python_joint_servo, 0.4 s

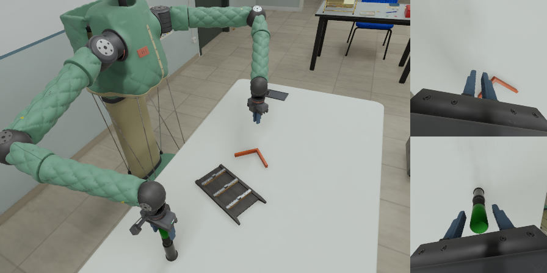R joints 35 80 -46 96 81 -80 -77, 661 -694 173, 0 1 -100, -100 0 0, 60. L joints 88 34 -111 104 82 -69 133, 726 81 132, 0 -1 -100, 87 -49 0, 14. Torso joints 767. Camera 1070 -1028 1011, -40 65 -65, 88 46 -8
right.servo_j([0.618, 1.390, -0.794, 1.671, 1.413, -1.404, -1.344])
right.gripper.move(0.060)
left.servo_j([1.533, 0.597, -1.930, 1.822, 1.432, -1.202, 2.315])
left.gripper.move(0.014)
torso.move(0.767)

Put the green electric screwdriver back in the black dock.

right.servo_j([0.668, 1.427, -0.750, 1.712, 1.456, -1.497, -1.336])
